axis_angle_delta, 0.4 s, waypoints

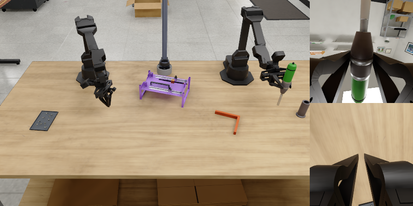R 488 -295 116, 16 11 -98, 98 -17 14, 11. L 530 540 257, 99 15 1, -15 99 0, 36. Camera 1519 -42 956, -78 -1 -63, -1 100 -1

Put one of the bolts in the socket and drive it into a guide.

right position: 3.9 -12.9 -1.5; rotation: -0.76 0.32 0.57 5.8; gripper: 1.1
left position: 0.6 -13.8 0.9; rotation: -0.01 0.00 -1.00 16.7; gripper: 2.6
